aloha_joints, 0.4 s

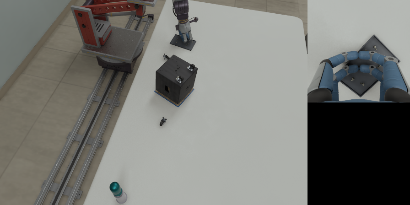R joints 48 39 116 31 25 -21, 677 -338 7, 19 12 -98, 57 -82 1, 0, tips 18 -7 130, 18 7 130, -18 9 131, -18 -9 131. Torso joints 355. Base. Camera 806 -1482 1001, -16 52 -84, 96 29 0
[0.843, 0.688, 2.025, 0.538, 0.445, -0.365, 0.00, 0.018, -0.007, 0.130, 0.018, 0.007, 0.130, -0.018, 0.009, 0.131, -0.018, -0.009, 0.131, 0.355, 0.000, 0.000, 0.000]

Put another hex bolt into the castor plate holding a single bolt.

[0.843, 0.681, 2.026, 0.532, 0.451, -0.359, 0.00, 0.018, -0.005, 0.129, 0.018, 0.004, 0.128, -0.018, 0.005, 0.129, -0.018, -0.004, 0.128, 0.355, 0.000, 0.000, 0.000]
